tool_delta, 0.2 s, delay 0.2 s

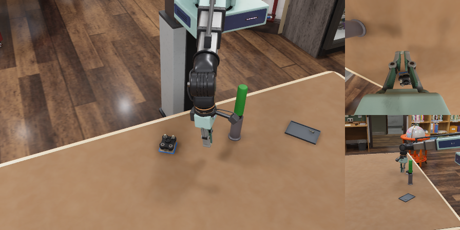R 118 803 788, 12 99 -4, -38 1 -92, 8. Base. Camera 879, 0 66 75, 100 0 0

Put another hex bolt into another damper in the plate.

R390524487507523469498
